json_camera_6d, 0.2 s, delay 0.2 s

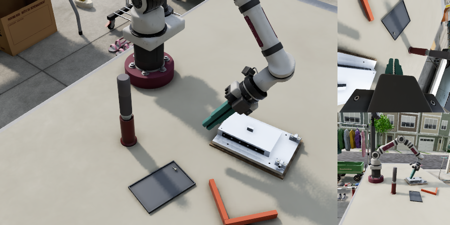R 107 30 1019, -65 56 51, -75 -58 -31, 4. Camera 821, 1 -72 -69
{"arm": {"position": [0.107, 0.030, 1.019], "rotation": [-0.129, 0.584, -0.801, -0.752, -0.585, -0.305], "gripper": 0.004}}

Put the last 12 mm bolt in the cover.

{"arm": {"position": [0.089, 0.044, 1.007], "rotation": [-0.543, 0.370, -0.753, -0.658, -0.746, 0.108], "gripper": 0.007}}
